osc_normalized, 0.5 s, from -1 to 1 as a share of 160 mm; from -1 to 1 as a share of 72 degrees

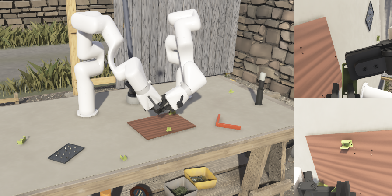R 452 -67 131, -9 55 -83, -10 -84 -54, 1. L 419 -21 117, -10 -84 -54, -17 -52 84, 10. Camera 1772 -748 765, -84 40 -36, 43 91 1

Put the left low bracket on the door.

[0.000, 0.000, 0.000, 0.000, 0.000, 0.000, 1.00, -0.003, -0.005, -0.002, 0.000, 0.000, 0.000, 1.00]
